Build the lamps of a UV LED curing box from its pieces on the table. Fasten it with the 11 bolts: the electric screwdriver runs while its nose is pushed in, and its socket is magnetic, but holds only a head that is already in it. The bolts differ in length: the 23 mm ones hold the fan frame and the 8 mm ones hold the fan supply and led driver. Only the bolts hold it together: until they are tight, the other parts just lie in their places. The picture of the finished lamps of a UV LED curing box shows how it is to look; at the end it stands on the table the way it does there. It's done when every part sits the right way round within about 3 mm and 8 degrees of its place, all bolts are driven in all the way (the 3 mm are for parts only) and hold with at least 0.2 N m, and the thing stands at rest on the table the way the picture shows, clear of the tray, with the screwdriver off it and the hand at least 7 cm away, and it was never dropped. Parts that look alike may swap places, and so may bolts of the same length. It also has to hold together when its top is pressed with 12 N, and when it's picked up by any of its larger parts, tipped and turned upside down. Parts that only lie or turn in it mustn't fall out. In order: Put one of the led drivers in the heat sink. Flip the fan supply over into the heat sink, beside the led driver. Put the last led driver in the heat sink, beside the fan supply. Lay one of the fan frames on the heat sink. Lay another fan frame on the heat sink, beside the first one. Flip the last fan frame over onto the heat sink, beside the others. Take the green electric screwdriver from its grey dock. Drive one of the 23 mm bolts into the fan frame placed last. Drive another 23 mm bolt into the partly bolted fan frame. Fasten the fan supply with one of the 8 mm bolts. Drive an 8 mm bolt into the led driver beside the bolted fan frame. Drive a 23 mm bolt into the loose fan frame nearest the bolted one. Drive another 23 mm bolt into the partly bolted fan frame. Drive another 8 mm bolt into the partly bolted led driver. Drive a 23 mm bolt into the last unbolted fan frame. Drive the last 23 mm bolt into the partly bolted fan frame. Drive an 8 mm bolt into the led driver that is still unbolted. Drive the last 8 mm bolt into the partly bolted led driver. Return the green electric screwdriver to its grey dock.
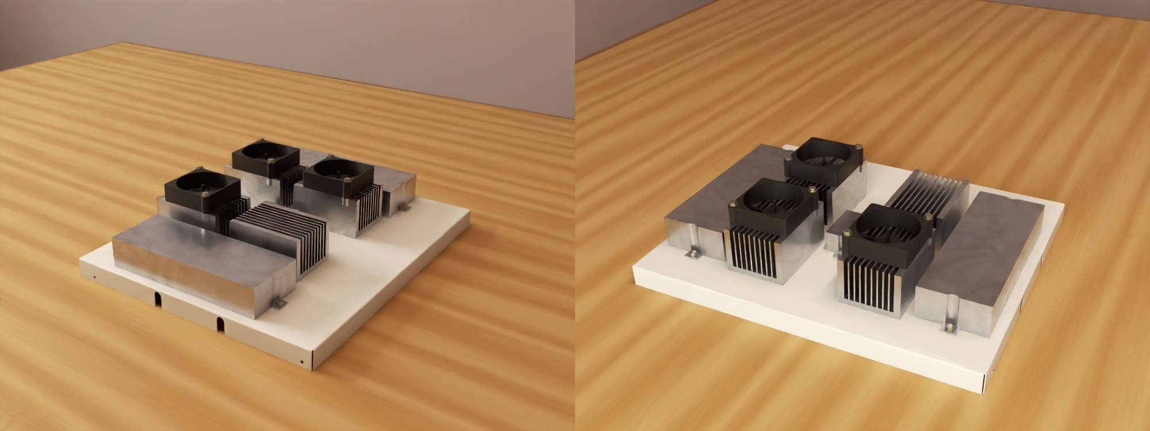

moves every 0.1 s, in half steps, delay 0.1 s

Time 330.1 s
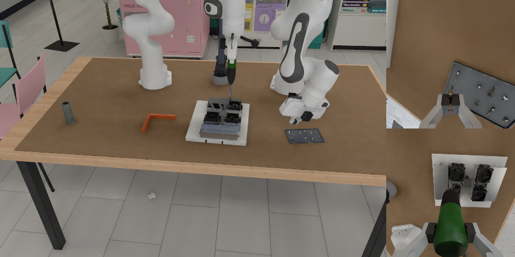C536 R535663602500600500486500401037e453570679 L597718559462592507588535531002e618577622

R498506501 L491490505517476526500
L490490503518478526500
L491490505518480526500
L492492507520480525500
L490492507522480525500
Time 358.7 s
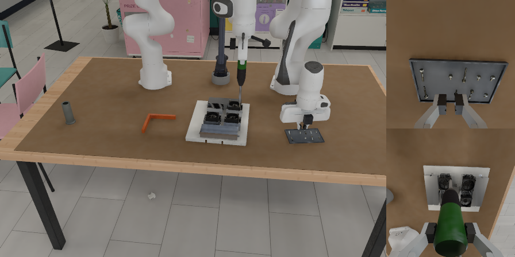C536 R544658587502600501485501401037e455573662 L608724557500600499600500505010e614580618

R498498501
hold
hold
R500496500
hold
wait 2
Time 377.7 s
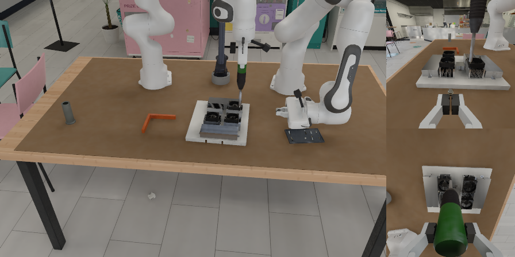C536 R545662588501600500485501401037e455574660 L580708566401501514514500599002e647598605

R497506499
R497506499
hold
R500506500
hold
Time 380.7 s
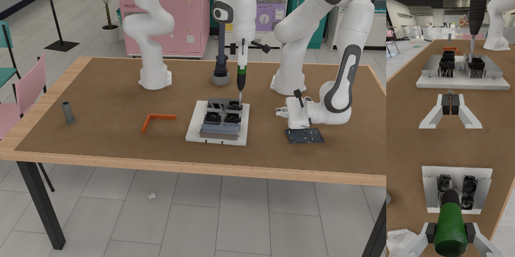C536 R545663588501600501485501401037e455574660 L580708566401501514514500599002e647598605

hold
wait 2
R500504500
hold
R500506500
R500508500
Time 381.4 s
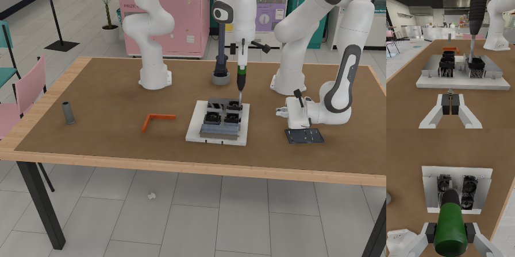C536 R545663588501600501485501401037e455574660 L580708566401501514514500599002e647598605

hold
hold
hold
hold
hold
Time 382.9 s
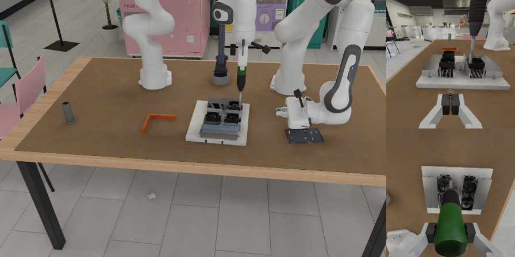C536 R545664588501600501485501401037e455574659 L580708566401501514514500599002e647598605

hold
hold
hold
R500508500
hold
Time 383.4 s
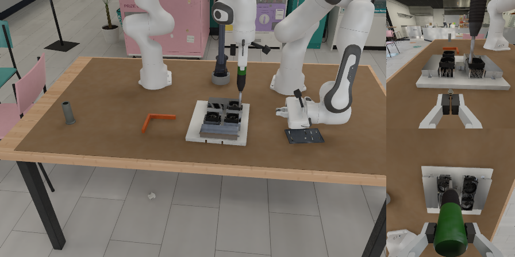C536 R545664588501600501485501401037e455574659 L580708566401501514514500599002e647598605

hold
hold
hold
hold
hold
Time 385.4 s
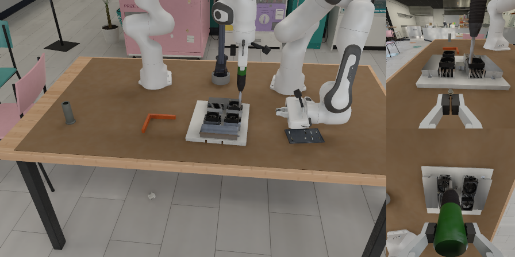C536 R545665588501600501485501401037e456574659 L580708566401501514514500599002e647598605

R498504501
R498500501
R500494500
R501490502
R499486503
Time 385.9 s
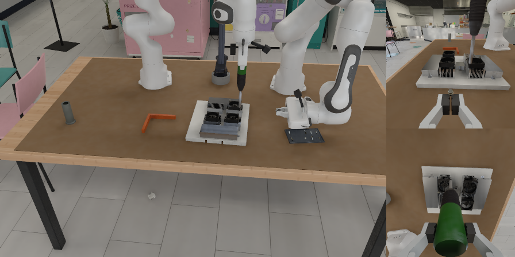C536 R545664588501600501485501401037e455574660 L580708566401501514514500599002e647598605

R494480508
R484480522
R475486539
R464494553
R461498556
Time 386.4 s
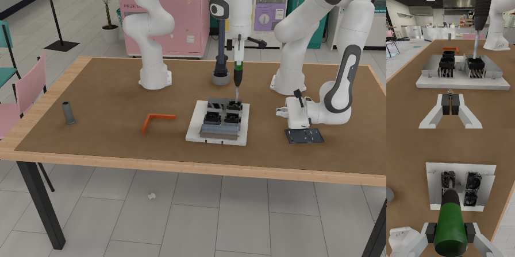C536 R541661594502600501485501401037e454572667 L580708566401501514514500599002e647598605

R469498543
R483498526
R493498511
hold
hold
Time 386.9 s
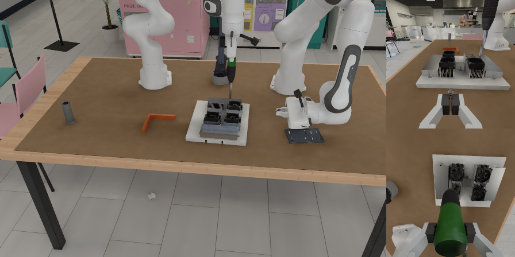C536 R535661602501600500485501401037e453570681 L580708566401501514514500599002e647598605

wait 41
R502498499
R502500499
R502502499
R502504499
R500504500
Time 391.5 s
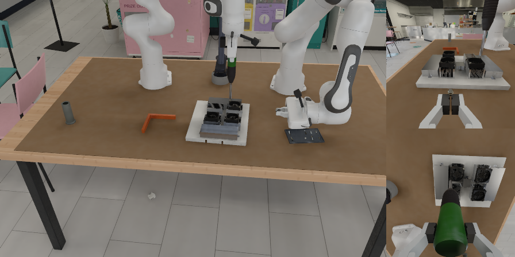C536 R535661602501600500485501401037e453570680 L580708566401501514514500599002e647598605

R501504502
R501504502
R501506502
R498508501
R498508501
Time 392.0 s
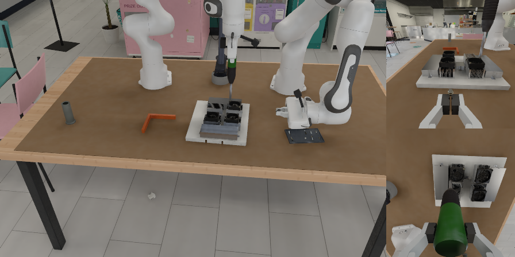C536 R536662602501600500485500401037e453570679 L580708566401501514514500599002e647598605

R498508501
R498508501
hold
R501508502
hold
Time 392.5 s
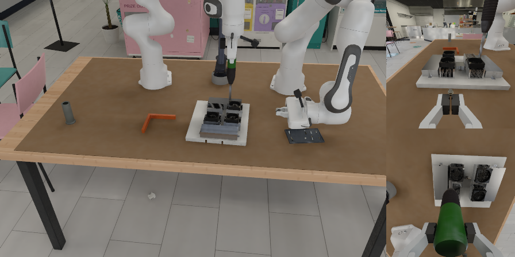C536 R535663602501600500485500401037e453570679 L580708566401501514514500599002e647598605

hold
hold
R499510503
hold
hold
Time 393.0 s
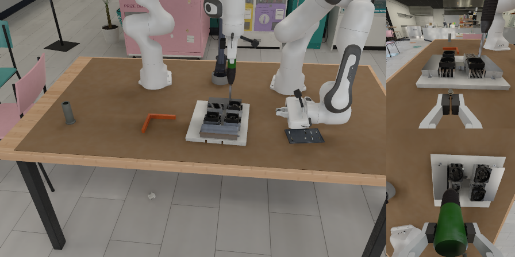C536 R535663602500600499485499401037e453570679 L580708566401501514514500599002e647598605

hold
hold
hold
R499508504
hold
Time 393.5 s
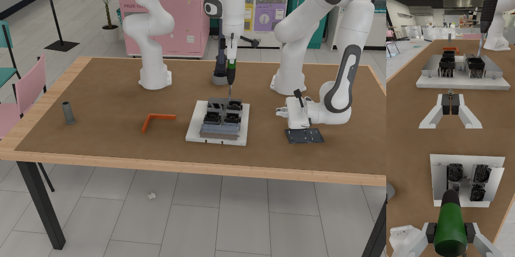C536 R535663601500600499485499401037e453570679 L580708566401501514514500599002e647598605

hold
R496506499496500501500
R494508502
hold
hold
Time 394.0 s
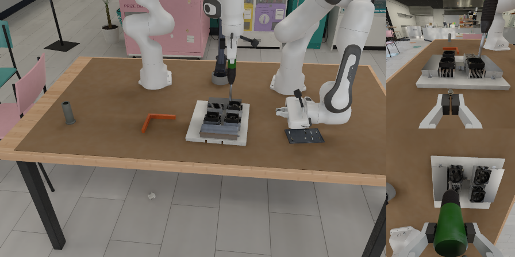C536 R535663601502600499485499401037e453570680 L580708566401501514514500599002e647598605

hold
hold
hold
hold
R500504500
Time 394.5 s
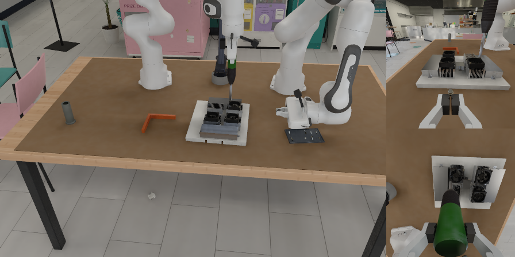C536 R535663602502600500485500401037e453570680 L580708566401501514514500599002e647598605

R499502498
R496500499
R494498502
R496492501
R496492501
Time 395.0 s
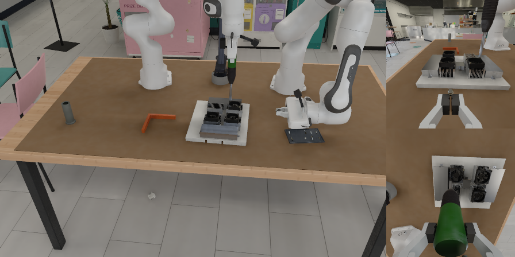C536 R536662602502600500485500401037e453570680 L580708566401501514514500599002e647598605

R498488501
hold
hold
R500496500
hold
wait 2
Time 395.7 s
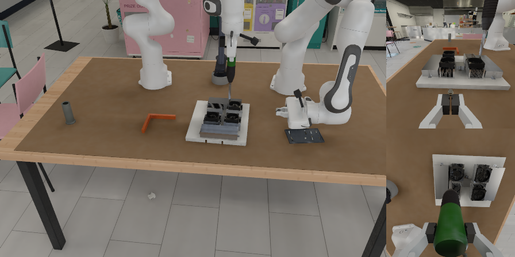C536 R535661602502600500485500401037e453570681 L580708566401501514514500599002e647598605

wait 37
R502498499
R506498498
hold
R502498499
hold
hold
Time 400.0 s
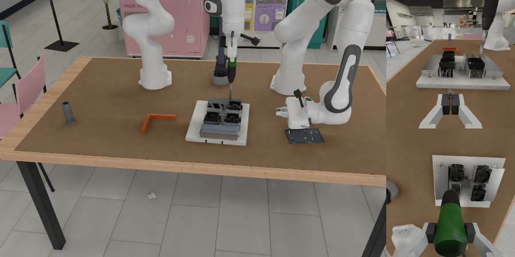C536 R536661602502600500485500401037e453570680 L580708566401501514514500599002e647598605

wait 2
R500498500
R500502500
R500504500
R500504500
R500504500
R500506500
R501506502
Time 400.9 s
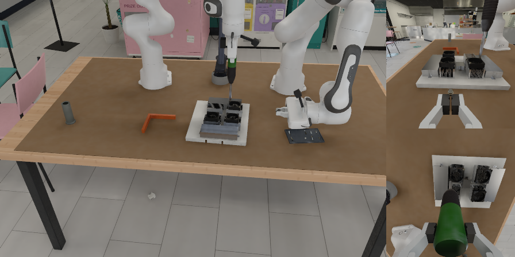C536 R536662602502600500485500401037e453570679 L580708566401501514514500599002e647598605

R501508502
hold
hold
hold
hold
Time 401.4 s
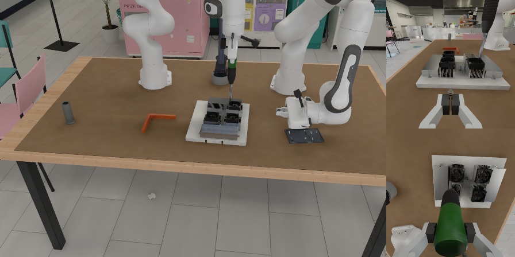C536 R536663602501600500485500401037e453570679 L580708566401501514514500599002e647598605

hold
hold
hold
hold
R500504500
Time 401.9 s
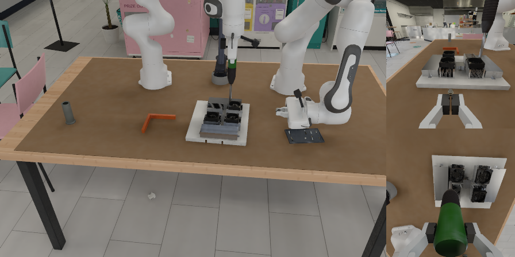C536 R536663602502600500485500401037e453570679 L580708566401501514514500599002e647598605

hold
R499506498
hold
hold
hold
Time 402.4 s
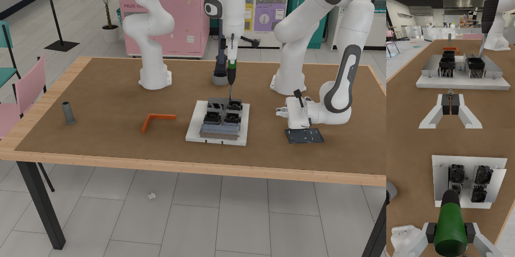C536 R536663601502600501485501401037e453570678 L580708566401501514514500599002e647598605

R501504502
hold
R500504500
hold
hold
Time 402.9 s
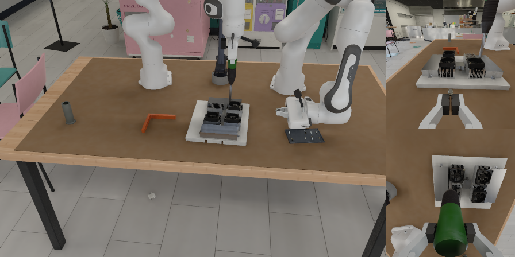C536 R536663602502600500485501401037e453570678 L580708566401501514514500599002e647598605

R498506501
hold
hold
R500504500
hold
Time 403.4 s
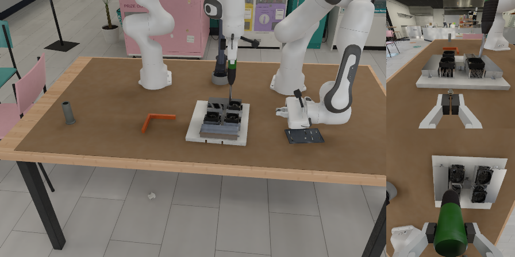C536 R536664601502600501485501401037e453570678 L580708566401501514514500599002e647598605

hold
hold
hold
hold
hold
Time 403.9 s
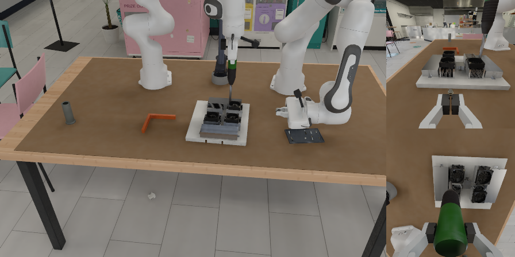C536 R536664601502600501485501401037e453570678 L580708566401501514514500599002e647598605

hold
hold
hold
hold
hold
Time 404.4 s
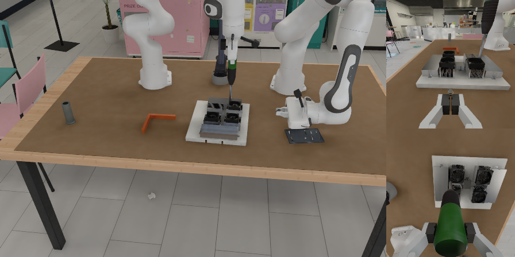C536 R536664601502600500485501401037e453570678 L580708566401501514514500599002e647598605

hold
R498504501
R498506501
R500508500
hold
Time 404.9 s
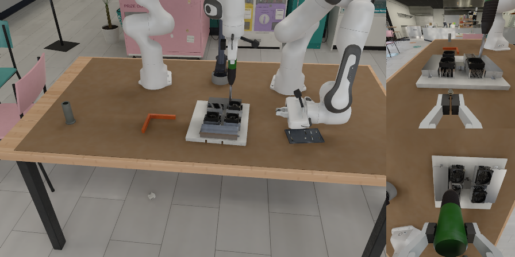C536 R536664601502600500485501401037e453570678 L580708566401501514514500599002e647598605

R498508501
hold
hold
hold
hold
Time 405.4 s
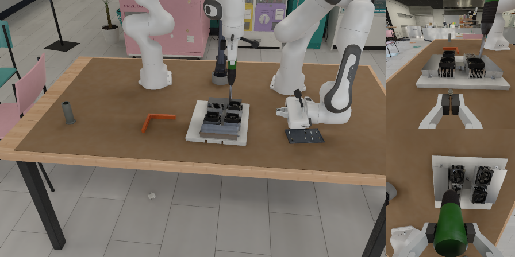C536 R536664601502600500485501401037e453570678 L580708566401501514514500599002e647598605

hold
R498508501
hold
hold
hold
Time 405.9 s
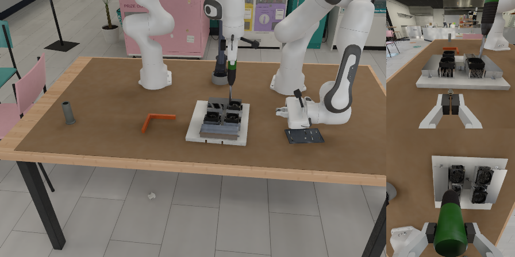C536 R536665601502600500485501401037e453570678 L580708566401501514514500599002e647598605

hold
hold
hold
hold
hold
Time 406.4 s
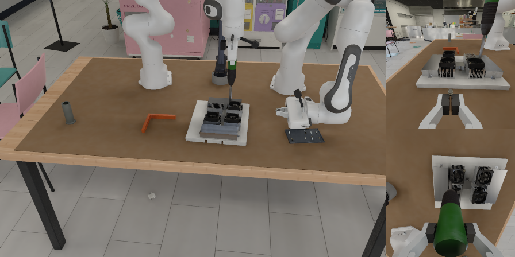C536 R536665602502600500486501401037e453570678 L580708566401501514514500599002e647598605

hold
R498508501
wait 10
R498506501
R498504501
R498500501
R498496501
R498492501
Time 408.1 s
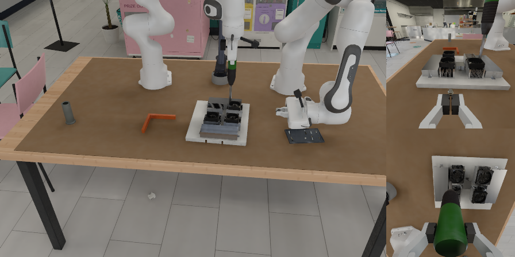C536 R536664602502600500485501401037e453570678 L580708566401501514514500599002e647598605

R498486501
R503480497500502500500
R512476490501508502500
R523480480499516503500
R535482470500524500500
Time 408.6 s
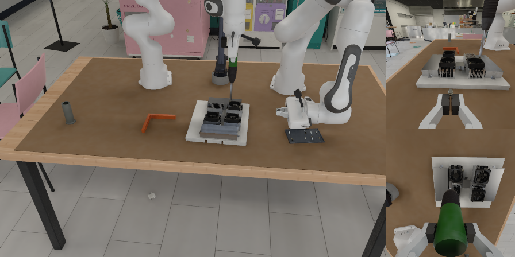C536 R537661600502600500481500402037e453570679 L580708566401501514514500599002e647598605

R543482464499528498500
R550484457499534498500
R552486457500536500500
R552486459500536500500
R553484461499536498500
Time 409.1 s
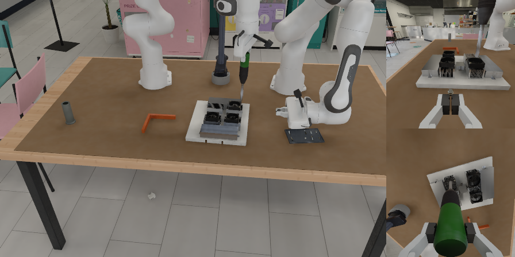C536 R549657590501600500453500412037e456573663 L580708566401501514514500599002e647598605

R555482460499536498500
R553482461499536498500
R553482461499534498500
R552484459499534498500
R553486456499536498500
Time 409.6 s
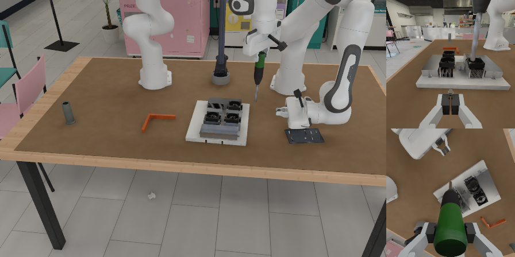C536 R563653579501600499427500432037e462581648 L580708566401501514514500599002e647598605

R553486456499536498500
R553484456499536498500
R550484459497534499500
R546486465497530499500
R536490474497524499500
